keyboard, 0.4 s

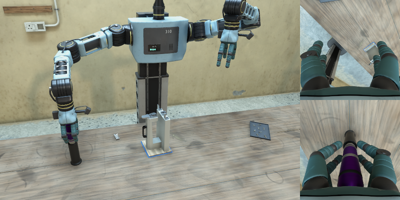R -325 570 771, 0 100 0, 21 0 -98, 30, tips 19 -24 131, 19 23 132, -19 25 131, -19 -25 131. L 337 309 977, 0 100 0, -46 0 -89, 112, tips 19 66 131, 19 -66 131, -19 -66 131, -19 66 131. Base. Camera 709, 0 46 89, 100 0 0

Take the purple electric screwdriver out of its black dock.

R> x16 thumb 0 6 0 index 0 -7 0 middle 0 -6 0 ring 0 6 0
